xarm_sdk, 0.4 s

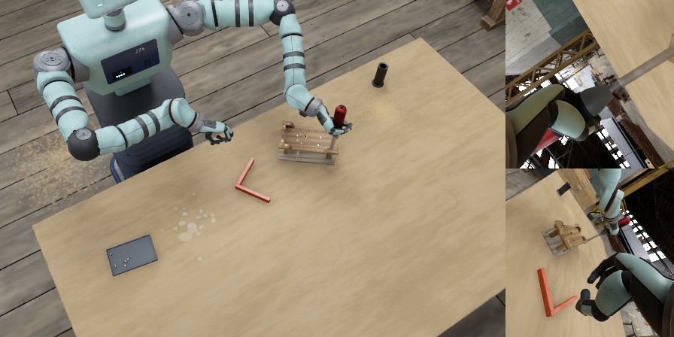R 446 144 178, 31 9 -95, 41 88 21, 5, tips 15 27 91, 15 53 92, 6 36 62. L 629 514 221, 47 84 -25, -88 47 -7, 0, tips 13 -34 102, 18 -39 103, 4 -33 100. Base. Camera 1260 -231 1492, -44 27 -86, 51 86 0
right.set_servo_cartesian([445.5, 143.7, 177.9, 167.3, 13.7, 151.8])
right.set_gripper_position(54)
right.move_thumb(14.7, 26.6, 90.7)
right.move_index(15.1, 52.6, 92.2)
right.move_middle(5.6, 36.1, 62.5)
left.set_servo_cartesian([628.6, 513.5, 220.5, -164.0, 74.8, -102.9])
left.set_gripper_position(0)
left.move_thumb(12.8, -34.3, 102.0)
left.move_index(17.8, -39.0, 103.2)
left.move_middle(4.5, -33.5, 100.4)
base.move(0.0, 0.0, 0.0)

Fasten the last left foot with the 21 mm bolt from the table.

right.set_servo_cartesian([445.1, 143.3, 178.2, 167.3, 13.7, 151.8])
right.set_gripper_position(57)
right.move_thumb(14.6, 26.7, 90.6)
right.move_index(15.2, 51.8, 92.3)
right.move_middle(5.6, 36.5, 61.7)
left.set_servo_cartesian([627.9, 513.4, 218.4, -164.4, 74.6, -103.2])
left.move_thumb(6.8, -55.4, 92.0)
left.move_index(14.9, -20.1, 92.0)
left.move_middle(4.6, -31.3, 98.9)
base.move(0.0, -0.1, 0.0)
